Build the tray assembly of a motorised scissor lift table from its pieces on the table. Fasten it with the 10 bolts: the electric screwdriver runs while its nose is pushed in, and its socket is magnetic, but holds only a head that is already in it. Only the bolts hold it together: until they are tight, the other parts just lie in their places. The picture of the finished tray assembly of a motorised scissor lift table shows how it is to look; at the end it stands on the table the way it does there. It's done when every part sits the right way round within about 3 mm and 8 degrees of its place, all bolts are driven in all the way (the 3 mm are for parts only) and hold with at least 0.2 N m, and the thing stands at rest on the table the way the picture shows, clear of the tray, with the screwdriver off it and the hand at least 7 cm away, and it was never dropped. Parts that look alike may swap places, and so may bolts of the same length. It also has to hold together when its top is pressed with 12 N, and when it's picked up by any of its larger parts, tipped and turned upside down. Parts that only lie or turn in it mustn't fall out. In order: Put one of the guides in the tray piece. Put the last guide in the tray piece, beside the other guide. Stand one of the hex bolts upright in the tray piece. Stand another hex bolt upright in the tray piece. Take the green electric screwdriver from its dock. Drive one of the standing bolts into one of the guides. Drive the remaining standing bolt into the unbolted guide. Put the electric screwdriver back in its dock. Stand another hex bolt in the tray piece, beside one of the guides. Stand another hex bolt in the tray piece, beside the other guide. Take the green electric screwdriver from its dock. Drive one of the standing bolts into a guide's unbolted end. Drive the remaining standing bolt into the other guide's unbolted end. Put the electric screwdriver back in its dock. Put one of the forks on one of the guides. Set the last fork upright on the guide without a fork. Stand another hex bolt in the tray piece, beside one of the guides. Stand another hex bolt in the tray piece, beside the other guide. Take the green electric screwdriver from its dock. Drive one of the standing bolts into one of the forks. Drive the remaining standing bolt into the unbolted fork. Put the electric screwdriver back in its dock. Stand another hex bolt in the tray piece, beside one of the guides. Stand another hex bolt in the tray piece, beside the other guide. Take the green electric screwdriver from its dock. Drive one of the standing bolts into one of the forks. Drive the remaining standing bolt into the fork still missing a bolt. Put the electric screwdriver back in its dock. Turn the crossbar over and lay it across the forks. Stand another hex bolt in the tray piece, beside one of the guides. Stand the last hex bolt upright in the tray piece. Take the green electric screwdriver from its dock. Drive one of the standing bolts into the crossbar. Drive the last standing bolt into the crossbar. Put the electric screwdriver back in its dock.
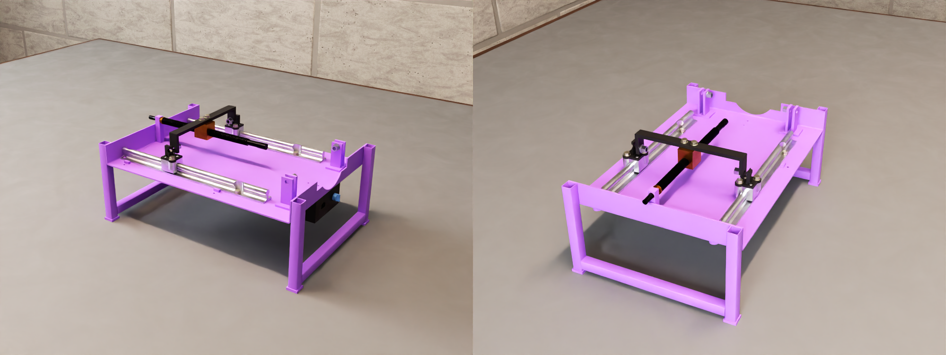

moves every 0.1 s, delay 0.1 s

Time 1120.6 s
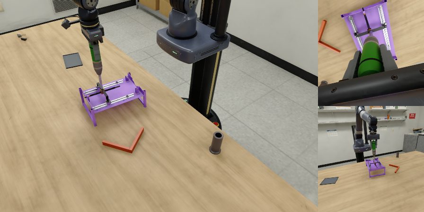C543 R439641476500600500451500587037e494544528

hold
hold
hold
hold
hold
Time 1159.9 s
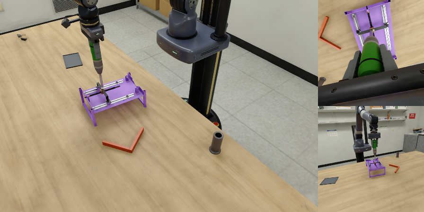C543 R440639474500600500446500584037e495543528

hold
hold
hold
hold
hold
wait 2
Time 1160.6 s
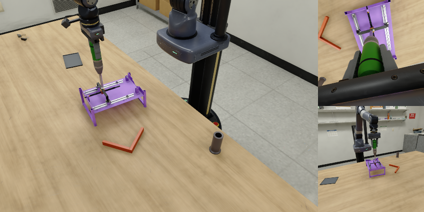C543 R440639474500600500446500584037e495543528

hold
hold
hold
hold
hold
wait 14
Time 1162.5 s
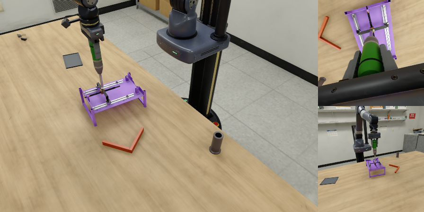C543 R440639474500600500446500584037e495543528

hold
hold
hold
hold
hold
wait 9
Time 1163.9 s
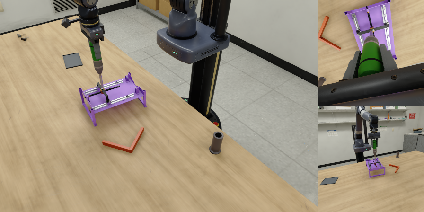C543 R440639474500600500446500584037e495543528

hold
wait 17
R500498501
R500499500
R500500500
R500501500
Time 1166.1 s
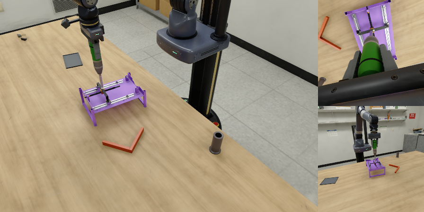C543 R440639474500600500446500584037e495544527

R500502501
R501502501
R501502501
R500502501
R500501502
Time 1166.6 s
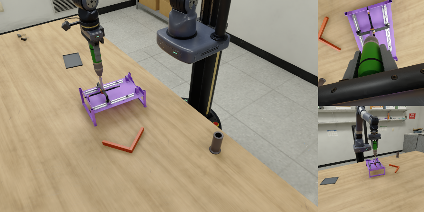C543 R440641474501600500446500584037e494544527

R501498502
hold
hold
hold
hold
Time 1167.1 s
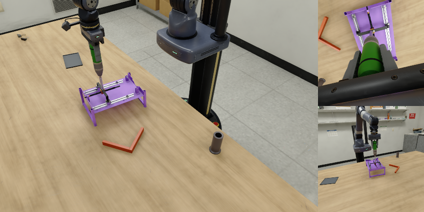C543 R440641474500600500446500584037e494544527

hold
hold
hold
hold
hold
